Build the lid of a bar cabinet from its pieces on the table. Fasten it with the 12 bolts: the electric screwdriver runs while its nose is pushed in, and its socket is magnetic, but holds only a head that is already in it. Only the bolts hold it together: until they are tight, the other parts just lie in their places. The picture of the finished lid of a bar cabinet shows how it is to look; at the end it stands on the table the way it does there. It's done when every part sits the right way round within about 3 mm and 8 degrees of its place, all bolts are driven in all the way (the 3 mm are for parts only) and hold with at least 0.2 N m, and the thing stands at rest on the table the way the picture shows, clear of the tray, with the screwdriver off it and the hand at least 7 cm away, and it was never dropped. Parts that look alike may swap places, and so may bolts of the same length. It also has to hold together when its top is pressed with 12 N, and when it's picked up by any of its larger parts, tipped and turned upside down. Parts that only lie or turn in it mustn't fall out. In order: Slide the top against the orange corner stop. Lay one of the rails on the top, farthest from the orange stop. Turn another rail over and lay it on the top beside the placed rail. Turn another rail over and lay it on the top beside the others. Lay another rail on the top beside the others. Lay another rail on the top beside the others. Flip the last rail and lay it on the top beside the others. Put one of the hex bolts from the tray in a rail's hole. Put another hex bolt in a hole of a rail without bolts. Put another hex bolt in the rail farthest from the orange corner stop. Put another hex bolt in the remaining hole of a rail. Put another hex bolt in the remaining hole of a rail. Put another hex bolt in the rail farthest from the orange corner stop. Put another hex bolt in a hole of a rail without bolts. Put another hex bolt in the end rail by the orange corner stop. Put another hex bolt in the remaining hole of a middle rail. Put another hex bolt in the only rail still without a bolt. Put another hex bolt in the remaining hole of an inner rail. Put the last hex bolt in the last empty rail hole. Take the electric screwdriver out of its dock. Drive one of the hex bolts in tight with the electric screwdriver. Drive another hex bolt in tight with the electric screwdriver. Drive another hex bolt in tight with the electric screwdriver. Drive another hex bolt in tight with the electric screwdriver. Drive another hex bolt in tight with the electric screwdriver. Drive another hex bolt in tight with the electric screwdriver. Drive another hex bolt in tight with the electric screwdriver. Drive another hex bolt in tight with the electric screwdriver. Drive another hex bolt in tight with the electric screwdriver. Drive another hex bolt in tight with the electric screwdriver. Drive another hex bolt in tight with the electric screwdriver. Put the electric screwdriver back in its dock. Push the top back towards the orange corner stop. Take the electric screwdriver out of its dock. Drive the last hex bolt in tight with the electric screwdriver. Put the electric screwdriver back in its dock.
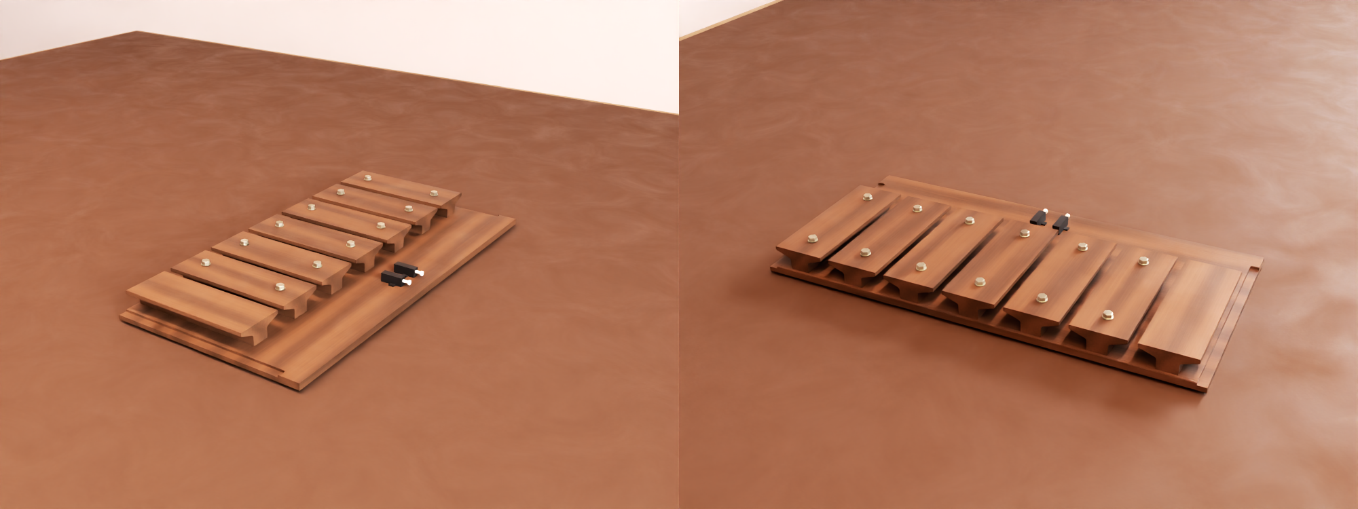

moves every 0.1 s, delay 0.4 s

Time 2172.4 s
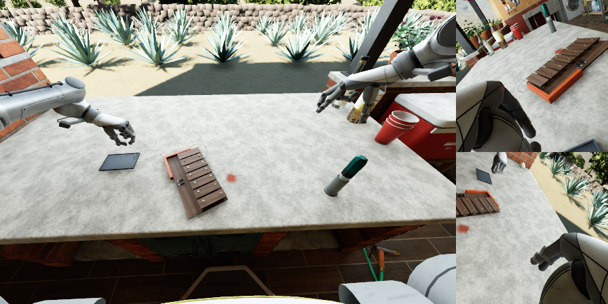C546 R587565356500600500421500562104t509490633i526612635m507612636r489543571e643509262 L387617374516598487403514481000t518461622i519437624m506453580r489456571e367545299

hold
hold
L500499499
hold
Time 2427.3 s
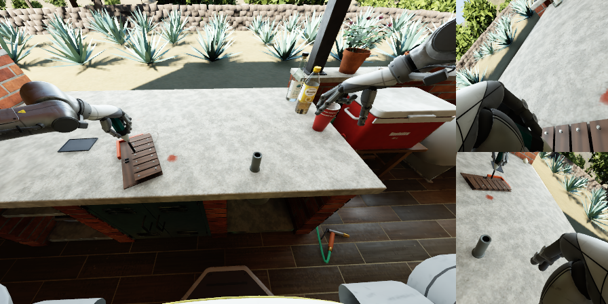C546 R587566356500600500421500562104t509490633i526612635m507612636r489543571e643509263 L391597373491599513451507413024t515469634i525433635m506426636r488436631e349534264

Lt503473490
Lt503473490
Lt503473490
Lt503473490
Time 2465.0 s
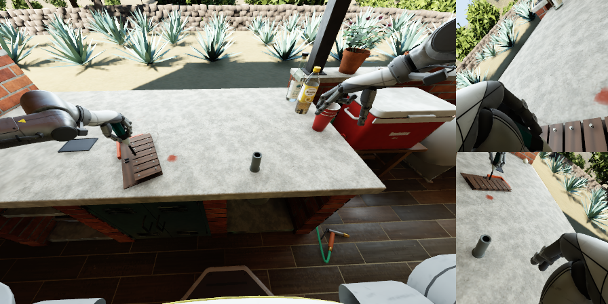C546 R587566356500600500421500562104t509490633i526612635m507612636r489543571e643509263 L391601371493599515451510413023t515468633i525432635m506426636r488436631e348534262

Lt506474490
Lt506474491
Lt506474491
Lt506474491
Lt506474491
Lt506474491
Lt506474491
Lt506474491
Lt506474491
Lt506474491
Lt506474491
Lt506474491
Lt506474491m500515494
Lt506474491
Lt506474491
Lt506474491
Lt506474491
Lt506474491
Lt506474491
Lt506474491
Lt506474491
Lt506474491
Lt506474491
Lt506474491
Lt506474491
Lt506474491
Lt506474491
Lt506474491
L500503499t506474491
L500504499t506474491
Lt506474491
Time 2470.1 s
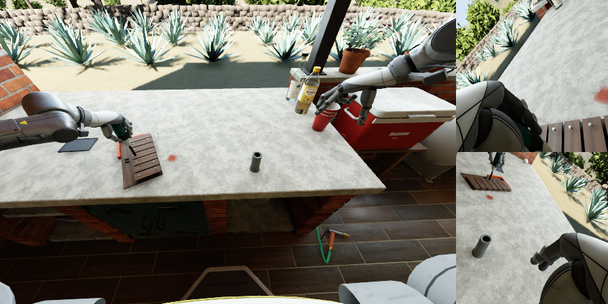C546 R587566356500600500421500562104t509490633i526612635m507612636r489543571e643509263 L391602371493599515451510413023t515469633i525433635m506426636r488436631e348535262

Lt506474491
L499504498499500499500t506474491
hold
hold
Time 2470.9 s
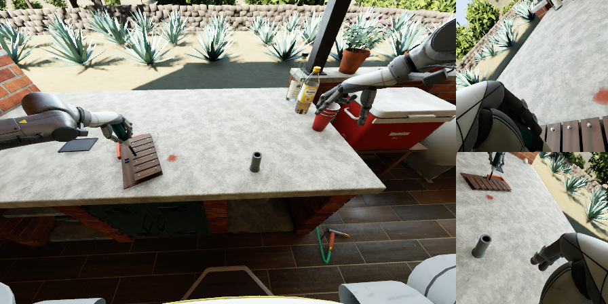C546 R587566356500600500421500562104t509490633i526612635m507612636r489543571e643509263 L391602370495599514451510413023t515469633i525433635m506426636r488436631e348535262

L499504499i498514496r500501500
L499505499i499513496
hold
hold
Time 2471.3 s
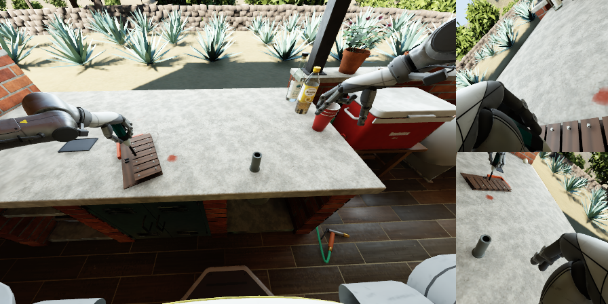C546 R587566356500600500421500562104t509490633i526612635m507612636r489543571e643509263 L391602370495599514451510413023t516468633i525432635m505426636r488437630e348535263

L500505498499500499500
L499505499
hold
hold
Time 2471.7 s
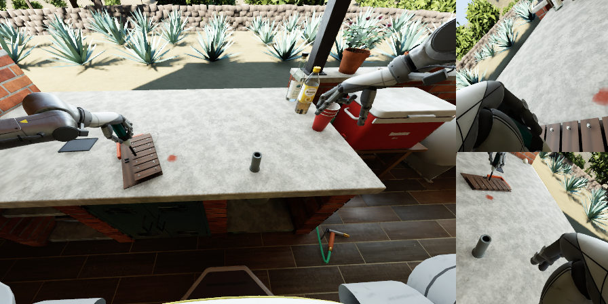C546 R587566356500600500421500562104t509490633i526612635m507612636r489543571e643509263 L391602371496599514451510413023t516468633i525433635m506426636r488436631e348535263

hold
hold
hold
hold
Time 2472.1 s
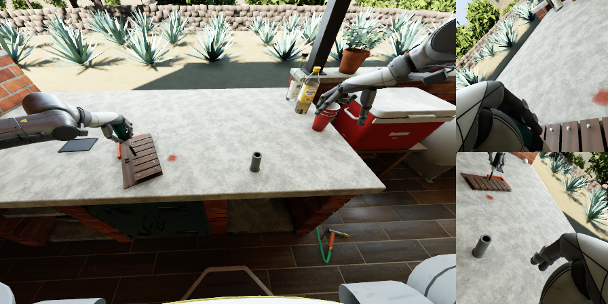C546 R587566356500600500421500562104t509490633i526612635m507612636r489543571e643509263 L391602371496599513451510413023t516468633i526433635m506426636r488436631e348535263

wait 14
Li497513495r501502500
hold
hold
Lr500503499
hold
hold
hold
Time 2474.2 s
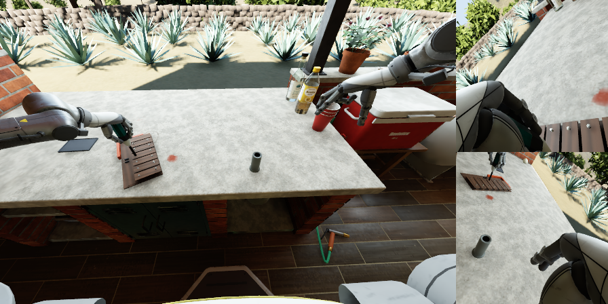C546 R587566356500600500421500562104t509490633i526612635m507612636r489543571e643509263 L391602371496599513451510413023t515469633i524433635m506426636r488436631e348535263

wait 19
Lt504474491
Lt504474491
Lt504474491
Lt504474491
Lt504474491
Lt504474491
Lt504474491
Lt504474491
Lt504474491
L499501499t504474491
L498498500499500499500t504474491
L496498503496500498500t504474491
L495499508493500497500t504474491e506498516
L492500513488500495500t504474491i499512496
L490501517485500493500t504474491
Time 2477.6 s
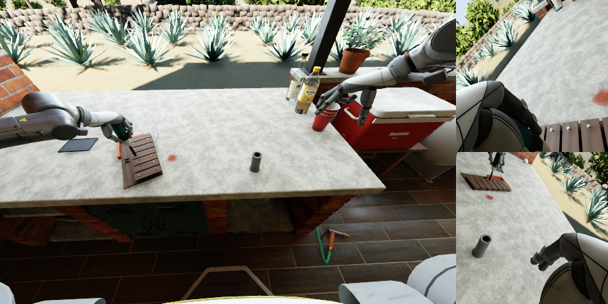C546 R587566356500600500421500562104t509490633i526612635m507612636r489543571e643509263 L391602371496599513451510413023t515469633i524433635m506426636r488436631e348535263

L491502519484500492500t504474491
L491504518484500492500t504474491
L493504514487500493500t504474491
L495503510491500496500t504474491
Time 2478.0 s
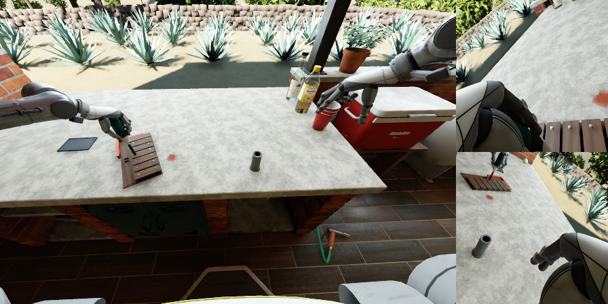C546 R587565356500600500421500562104t509490633i526612635m507612636r489543571e643509263 L389600374501600502451503413023t515469633i525433635m506426636r488436631e350533269

L498499504495500498500t504474491
L501495499500500500500t504474491
L502488496506500504500t504474491
L502482495511500507500t504474491
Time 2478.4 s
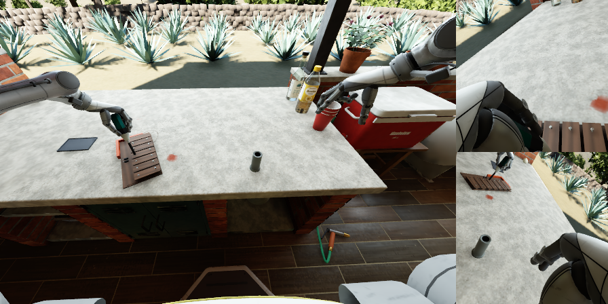C546 R587565356500600500421500562104t509490633i526612635m507612636r489543571e643509262 L386601381514597478451488414023t515469633i525433635m506426636r488436631e356538283

L501482497513500507500t504474491
L500487500513500507500t504474491e494490486
L499493503513500508500t504474491
L499497503513500508500t504474491
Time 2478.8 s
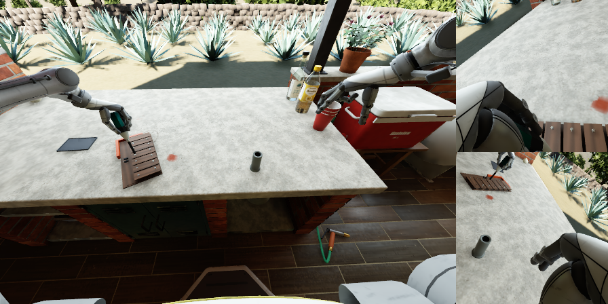C546 R587565356500600500421500561104t509490633i526612635m507612636r489543571e643509262 L386599381512597481451489414023t515469633i525433635m506426636r488436631e357537284

L501500499512500507500t504474491
L503500495512500507500t504474491
L503500495508500504500t504474491
Lt504474491
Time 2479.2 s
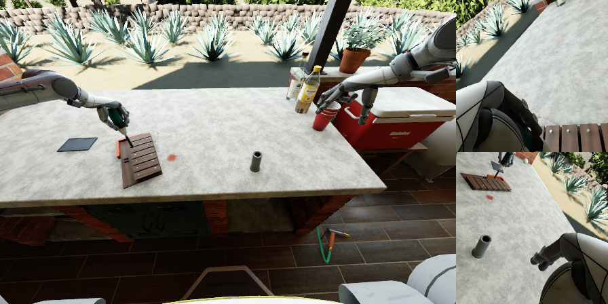C546 R587565356500600500421500561104t509490633i526612635m507612636r489543571e643509262 L385595382501600498451499413023t515469633i525433635m506426636r488436631e354533277

Lt504474491
Lt504474491
Lt504474491
Lt504474491
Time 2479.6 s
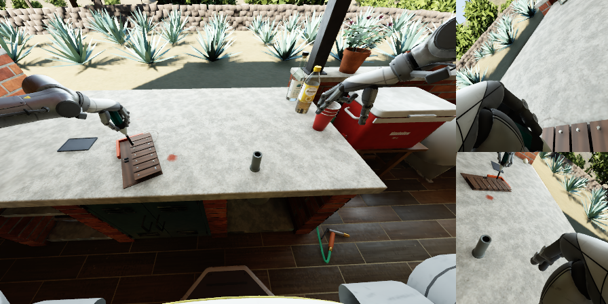C546 R587565356500600500421500561104t509490633i526612635m507612636r489543571e643509263 L386596382492599513451508413023t515469633i525433635m506426636r488436631e351533271

Lt504474491
Lt504474491
Lt504474491
Lt504474491
Lt504474491
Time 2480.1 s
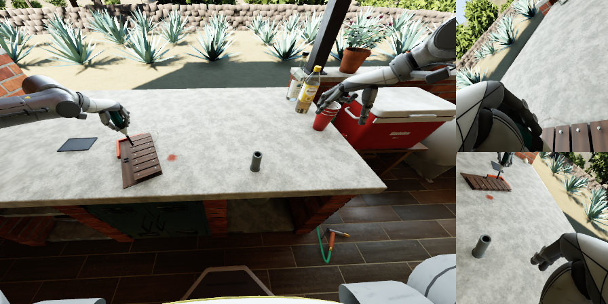C546 R587565356500600500421500562104t509490633i526612635m507612636r489543571e643509262 L385596382492599513451508413023t515469633i525433635m506426636r488436631e351533271

Lt504474491
Lt504474491
Lt504474491
Lt504474491
Lt504474491
Lt504474491
Lt504474491
Lt504474491
Lt504474491
Lt504474491
Lt504474491
Lt504474491
Lt504474491
Lt504474491
Lt504474491
Lt504474491
Lt504474491
Lt504474491
Lt504474491
Lt504474491
Lt504474491
Lt504474491
Lt504474491
Lt504474491
Lt504474491
Lt504474490
Lt504474490
Lt504474491
Lt504474491
Lt504474491
Lt504474490
Lt504474490
Lt504474490
Lt504474491
Lt504474491r501503499
Lt504474491
Lt504474491
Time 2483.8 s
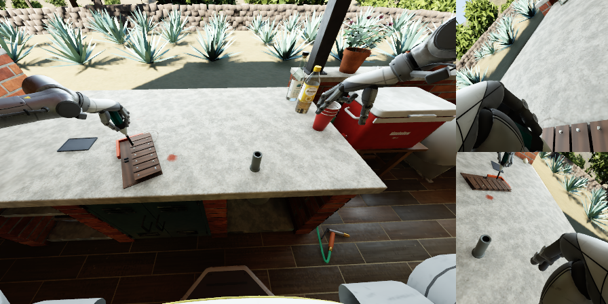C546 R587565356500600500421500562104t509490633i526612635m507612636r489543571e643509262 L385596382492599513451508413023t515469633i525433635m506426636r488436631e351533271

Lt504474490
Lt504474490
Lt504474490
Lt504474491
Lt504474491
Lt504474491
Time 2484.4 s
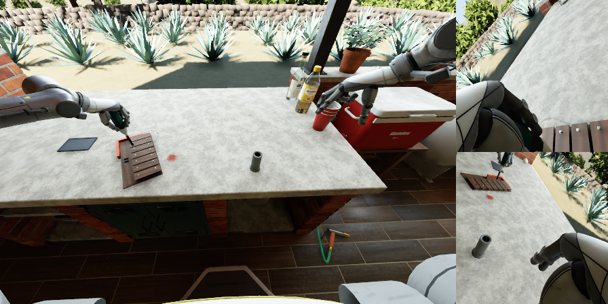C546 R587565356500600500421500562104t509490633i526612635m507612636r489543571e643509262 L385596382492599513451508413023t515469633i525433635m506426636r489436631e351533271

Lt504474491
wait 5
Lt504473491
Lt504473491
hold
Lt504473490
Lt504473490
Lt504473490
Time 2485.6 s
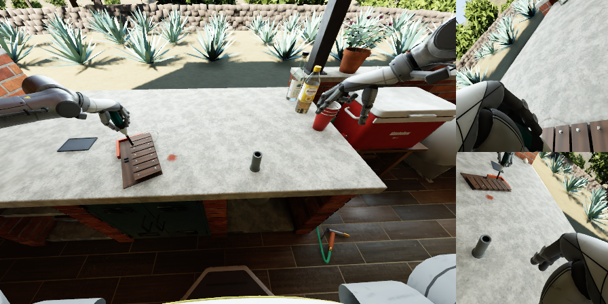C546 R587565356500600500421500562104t509490633i526612635m507612636r489543571e643509262 L385596382492599513451508413023t515469633i525433635m506426636r489436631e351533271

Lt504473490
Lt505473490
Lt505473490
Lt505473490
Lt505473490
Lt505473490
Lt505473490
Lt505473490
Lt505473490
Lt505473490
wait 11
Lr500504498
hold
hold
hold
hold
hold
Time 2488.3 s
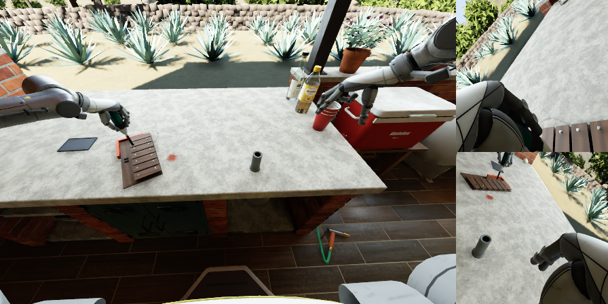C546 R587565356500600500421500562104t509490633i526612635m507612636r489543571e643509262 L385596382492599513451508413023t515469634i525433635m506426636r489436631e351533271

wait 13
Lr500503499
hold
hold
Lr501503499
hold
hold
hold
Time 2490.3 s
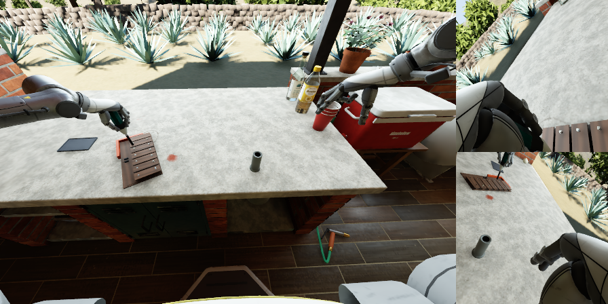C546 R587565356500600500421500562104t509490633i526612635m507612636r489543571e643509262 L385596382492599513451508413023t515469634i525433635m506426636r488436631e351533271

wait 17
Lt506473490
Lt506473490
Lt506473490
Lt506473490
Lt506473490
Lt506473490
Lt506473490
Lt506473490
Lt506473490
Lt506473490
Lt506473490
Lt506473490
Lt506473490
Lt506473490
Lt506473490
Lt506473490
Lt506473490
Lt506473490
Lt506473490
Lt506473490
Lt506473490
Lt506473490
Lt506473490i498511497
Lt506473490
Lt506473490
Lt506473490i498511496
Lt506473490
Lt506473490
Lt506473490
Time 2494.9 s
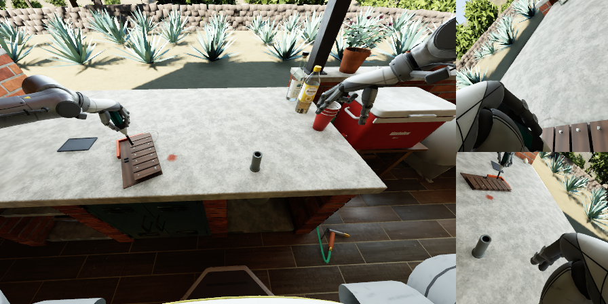C546 R587565356500600500421500562104t509490633i526612635m507612636r489543571e643509262 L385596382492599513451508413023t515469634i525433635m506426636r489436631e351533271

Lt506473490
Lt506472490
Lt506472490
Lt506473490
Lt506473490
L502498496t506472490
L503499494499500499500t506472490
L502500493t506472490
L502500495t506473490
L501500496t506473490
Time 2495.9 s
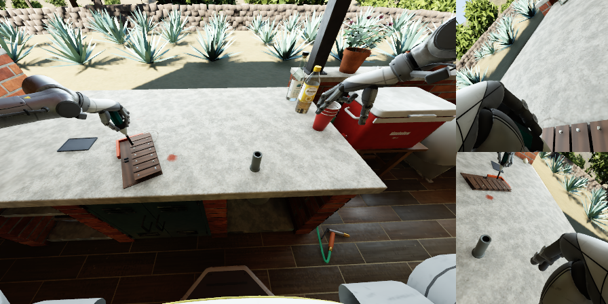C546 R587565356500600500421500562104t509490633i526612635m507612636r489543571e643509262 L385596382492599513451508413023t515469634i525433635m506426636r489436631e351533271

L501499496500501499500t506472490
L501499497t507472490
L501498498500500500500t507472490
Lt507472490
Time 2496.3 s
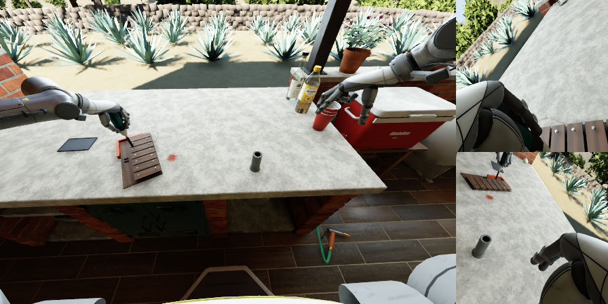C546 R587565356500600500421500561104t509490633i526612635m507612636r489543571e643509262 L386597380493599512451508413023t515469634i525433635m506426636r489436631e351533270

Lt507472490
Lt507472490
Lt507472490
Lt507472490
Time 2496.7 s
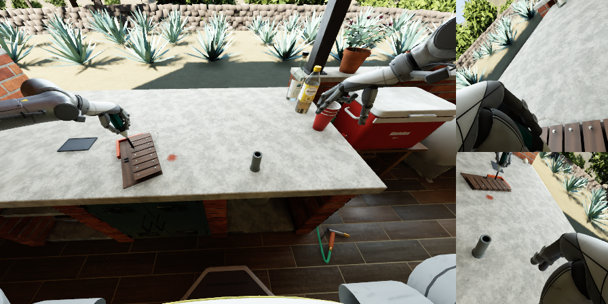C546 R587565356500600500421500562104t509490633i526612635m507612636r489543571e643509262 L386597379494599512451508413023t515469634i525433635m506426636r489436631e351533269

Lt507472490
Lt507472490
Lt507472490
Lt507472490
Lt507472490
Lt507472490
Lt507472490
Lt507472490
Lt507472490
Lt507472490
Lt507472490
Lt507472490
Lt507472490
Lt507472490
Lt507472490
Lt507472490
Lt507472490
Lt507472490r500503499
Lt507472490
Lt507472490
Lt507472490
Lt507472490
Lt507472490
Lt507472490
Lt507472490
Lt507472490
Lt507472490
Lt507472490
Lt507472490
Lt507472490
Lt507472490
Lt507472490
Lt507472490
Lt507472490
Lt507472490
Lt507472490
Lt507472490
Lt507472490
L501498499t507472489
L502499499t507472489
Lt507472490
Lt506473490
L501499498t506473490
Lt506472490
L500499499t506472490
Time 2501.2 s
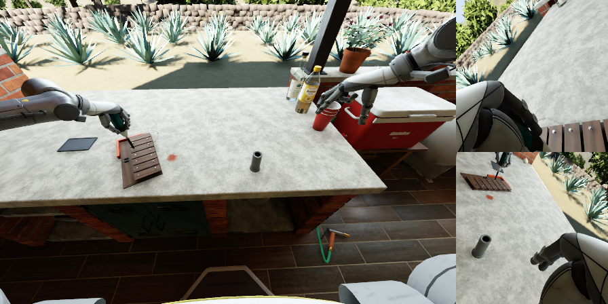C546 R587565356500600500421500562104t509490633i526612635m507612636r489543571e643509262 L387597379494599512451508413023t515469633i525433635m506426636r488436631e351533269

L500500499t506472490
Lt506473490
Lt506473490
Lt506472490
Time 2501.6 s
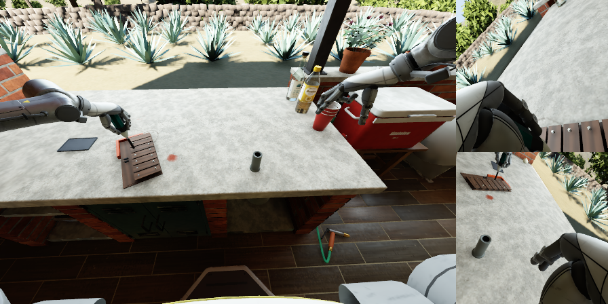C546 R587565356500600500421500561104t509490633i526612635m507612636r489543571e643509262 L387598379494599512451508413023t515469634i525433635m506426636r488436631e351533269

Lt506472490
Lt506472490
Lt506473490
Lt506473490
Lt506472490
Lt506472490
Lt506472490
Lt506473490
Lt506473490
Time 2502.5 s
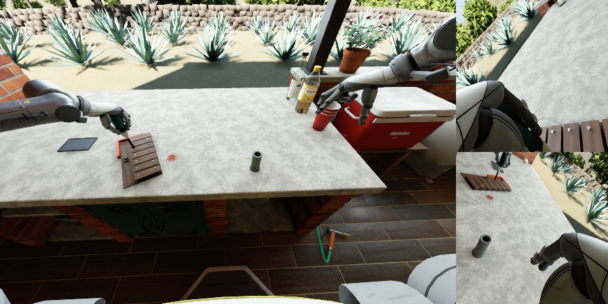C546 R587565356500600500421500562104t509490633i526612635m507612636r489543571e643509263 L387598379494599512451508413023t515469634i525433635m506426636r488436631e350533269

Lt506472490
Lt506472490
Lt506472490
Lt506473490
Lt506473490
Lt506472490
Lt506472490
Lt506472490
Lt506473490
Lt506473490
Lt506472490
Lt506472490
Lt506472490
Lt506472490
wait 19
L500498499
L500496499
L500496500
L499496500
hold
hold
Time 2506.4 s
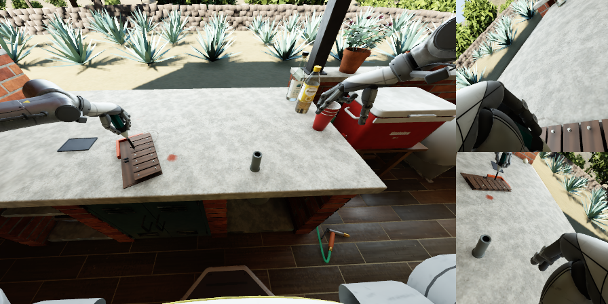C546 R587565356500600500421500562104t509490633i526612635m507612636r489543571e643509263 L387598379494599512451507413023t515469634i525433635m506426636r488436631e350533269

L500498499
L500500499
L501501499
L501500499
hold
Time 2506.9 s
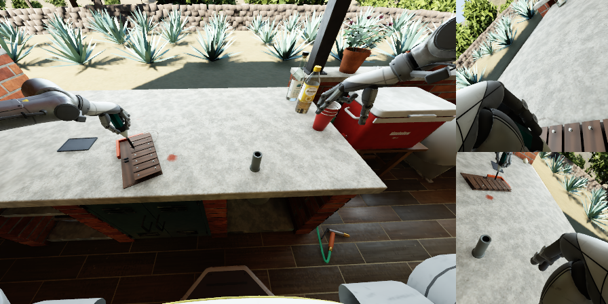C546 R587565356500600500421500562104t509490633i526612635m507612636r489543571e643509262 L387597379494599512451508413023t515469634i525433635m506426636r488436631e351533269

L500501499
hold
hold
hold
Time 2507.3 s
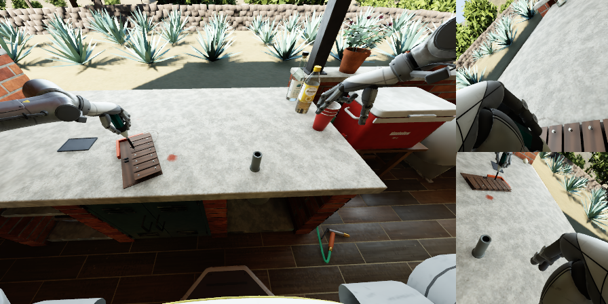C546 R587565356500600500421500562104t509490633i526612635m507612636r489543571e643509263 L387598380494599512451508413023t515469634i525433635m506426636r488436631e350533270

hold
hold
hold
hold
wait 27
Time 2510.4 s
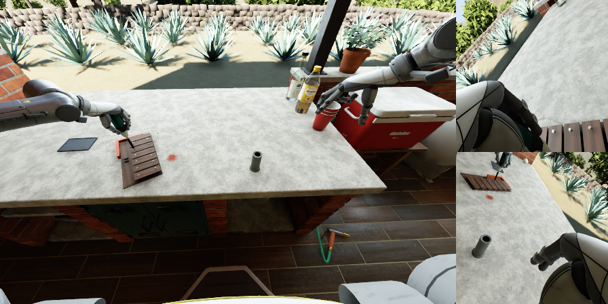C546 R587565356500600500421500562104t509490633i526612635m507612636r489543571e643509263 L387598380494599512451508413023t515469634i525433635m506426636r488436631e350533270

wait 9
L500501499
L500502499
L499503499
L499504499
hold
L500504499
hold
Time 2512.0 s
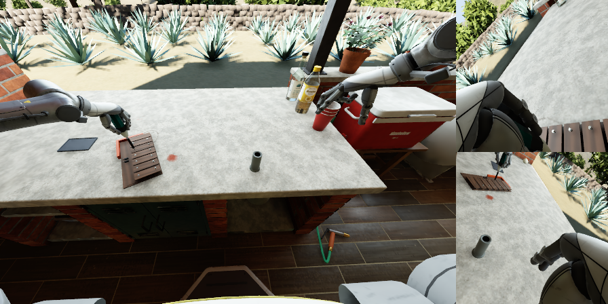C546 R587565356500600500421500562104t509490633i526612635m507612636r489543571e643509263 L387598380494599512451508413023t515469634i525433635m506426636r488436631e350533270

L499504498
hold
hold
L500503498
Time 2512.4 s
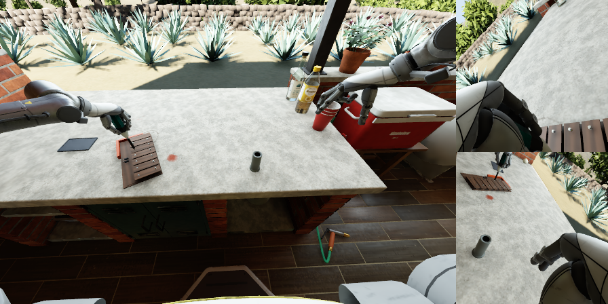C546 R587565356500600500421500562104t509490633i526612635m507612636r489543571e643509263 L387599380494599512451508413023t515469634i525433635m506426636r488436631e350534270

hold
L500503499
hold
hold
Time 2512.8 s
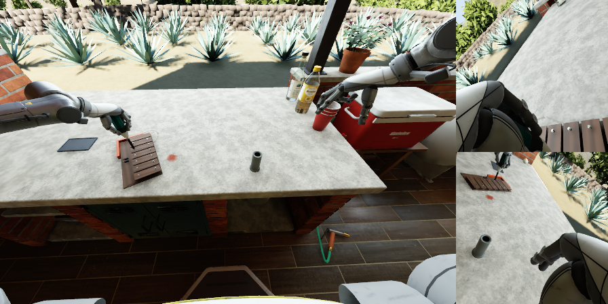C546 R587565356500600500421500562104t509490633i526612635m507612636r489543571e643509263 L387599380494599512451508413023t515469634i525433635m506426636r488436631e350534270

hold
hold
hold
hold
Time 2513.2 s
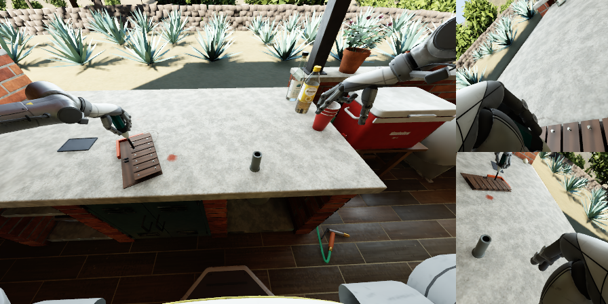C546 R587565356500600500421500562104t509490633i526612635m507612636r489543571e643509263 L387599380494599512451508413023t515469634i525433635m506426636r488436631e350534270

hold
hold
hold
hold
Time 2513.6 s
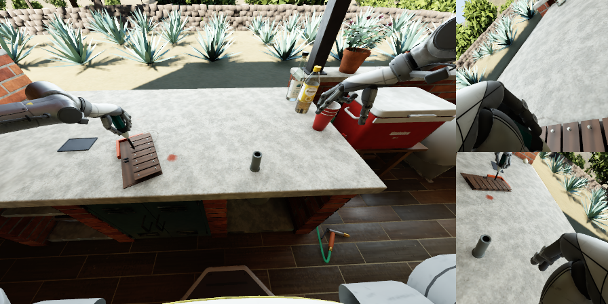C546 R587565356500600500421500561104t509490633i526612635m507612636r489543571e643509263 L387599380494599512451508413023t515469634i525433635m506426636r488436631e350534270

hold
hold
hold
hold
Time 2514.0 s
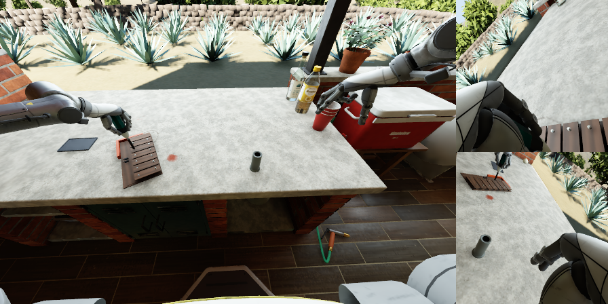C546 R587565356500600500421500562104t509490633i526612635m507612636r489543571e643509263 L387599380494599512451508413023t515469634i525433635m506426636r488436631e350534270

hold
hold
hold
hold
hold
Lm500514495
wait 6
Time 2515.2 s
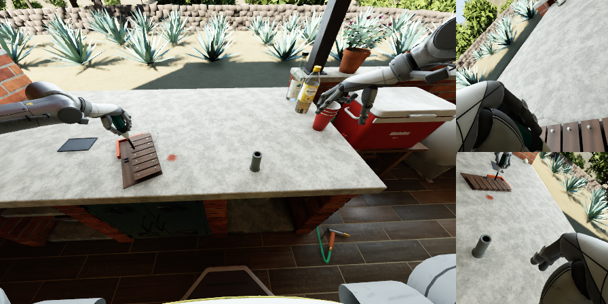C546 R587565356500600500421500562104t509490633i526612635m507612636r489543571e643509263 L387599380494599512451508413023t515469634i525433635m506426636r488436631e350534270

hold
hold
hold
hold
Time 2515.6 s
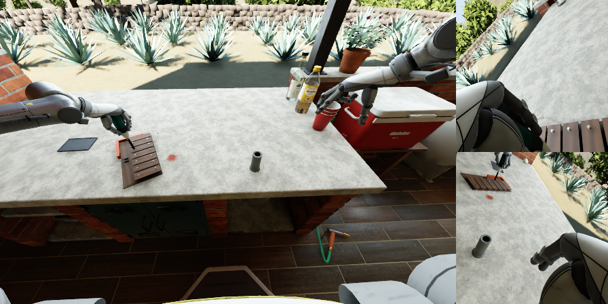C546 R587565356500600500421500562104t509490633i526612635m507612636r489543571e643509263 L387599380494599512451508413023t515469634i525433635m506426636r488436631e350534270

Lt505472489
Lt505472489
Lt505473489
Lt505473490
Lt505473490
Lt505473490
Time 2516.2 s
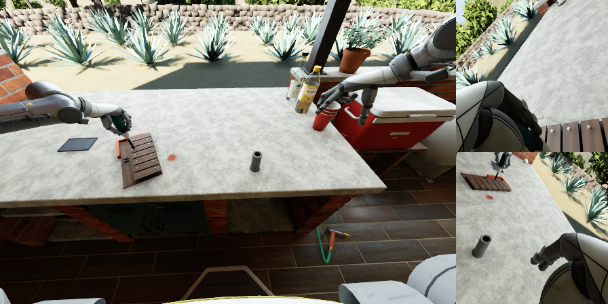C546 R587565356500600500421500562104t509490633i526612635m507612636r489543571e643509263 L387599380494599512451508413023t516468633i525433635m506426636r488436631e350534270

Lt505473490
Lt505473490
Lt505473490
L499503498t505473490
L499504498t505473490
Lt505473490
Lt505473490
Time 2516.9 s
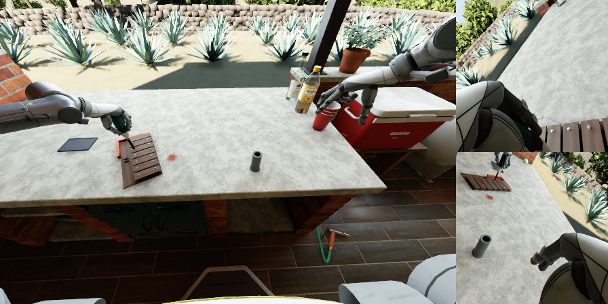C546 R587565356500600500421500562104t509490633i526612635m507612636r489543571e643509263 L387599380494599512451508413023t516468633i525433635m506426636r488436631e350534270

L499504499t505473490
Lt505473490
Lt504473490
Lt504473490
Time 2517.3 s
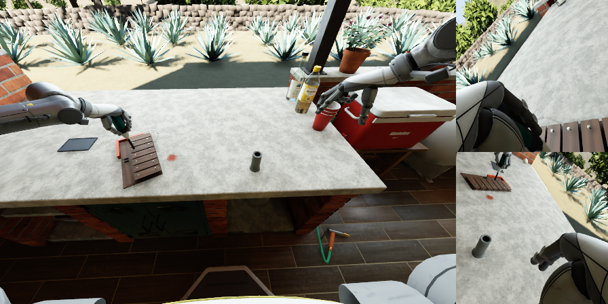C546 R587565356500600500421500562104t509490633i526612635m507612636r489543571e643509263 L387600380494599513451508413023t516468633i525433635m506426636r488436631e350534270

Lt504473490
Lt504473490
Lt504473490
Lt504473490
